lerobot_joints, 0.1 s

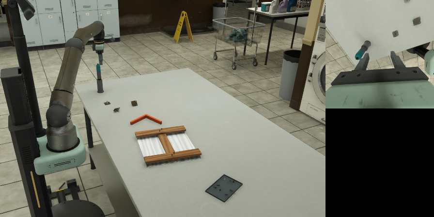R joints -58 42 -1 50 1 88 73, 385 543 257, 1 0 -100, -26 -96 0, 64. Torso joints 404. Base. Camera -35 -1435 919, 36 82 -45, 92 -40 0
{"j1.pos": -58.2, "j2.pos": 41.7, "j3.pos": -1.1, "j4.pos": 49.8, "j5.pos": 0.5, "j6.pos": 88.3, "j7.pos": 72.7, "grip.pos": 58, "t1.pos": 404.4, "forward.pos": 0.0, "left.pos": 0.0, "turn_left.pos": 0.0}

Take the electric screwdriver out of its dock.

{"j1.pos": -58.2, "j2.pos": 41.7, "j3.pos": -1.1, "j4.pos": 49.9, "j5.pos": 0.5, "j6.pos": 88.2, "j7.pos": 72.6, "grip.pos": 58, "t1.pos": 404.4, "forward.pos": -0.4, "left.pos": 48.1, "turn_left.pos": 0.0}
